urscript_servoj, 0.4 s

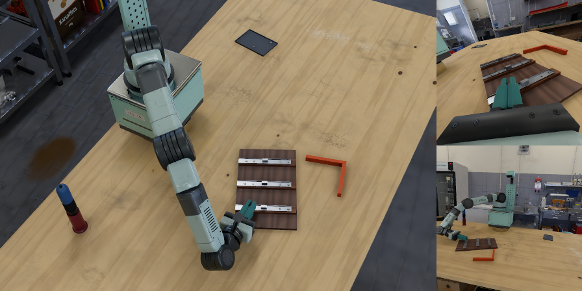R joints 44 95 12 46 37 102 33, 448 -185 41, -6 98 -19, 100 7 0, 5. Camera 917 -1001 1465, -37 53 -77, 86 51 -6
servoj([0.7639, 1.6656, 0.2087, 0.8016, 0.6535, 1.7833, 0.5726])
rq_move(241)

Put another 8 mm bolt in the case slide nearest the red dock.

servoj([0.7629, 1.6729, 0.2086, 0.7929, 0.6532, 1.7849, 0.5732])
rq_move(246)
